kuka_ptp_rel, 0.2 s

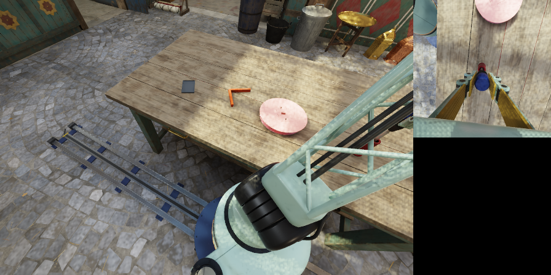R joints 93 18 117 1 45 56, -2 -610 242, 1 0 -100, 50 -87 0, 37. Torso joints 6. Base. Camera 41 173 664, 48 -29 -83, -51 -86 0

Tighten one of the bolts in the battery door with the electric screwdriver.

PTP_REL {A1 -1.74, A2 -1.55, A3 -1.55, A4 -0.61, A5 3.74, A6 1.01}
GRIP(14.8)
